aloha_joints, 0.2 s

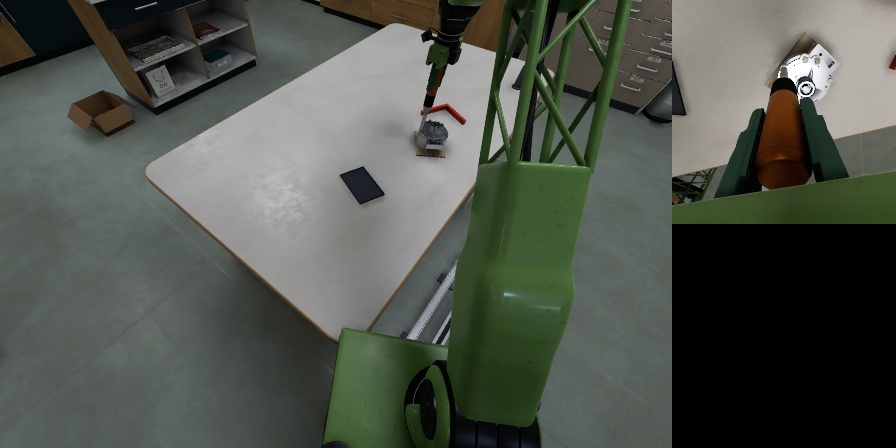R joints -3 40 85 0 55 -54, 942 49 225, 0 1 -100, 84 -54 0, 32. Torso joints 574. Base. Head 10 55. Camera 10 207 725, 57 10 -82, 17 -98 0
[-0.057, 0.700, 1.481, 0.000, 0.965, -0.948, 0.31, 0.574, 0.000, 0.000, 0.000, 0.174, 0.959]

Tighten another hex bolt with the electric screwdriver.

[-0.057, 0.704, 1.489, 0.001, 0.949, -0.948, 0.00, 0.574, 0.000, 0.000, 0.000, 0.174, 0.959]
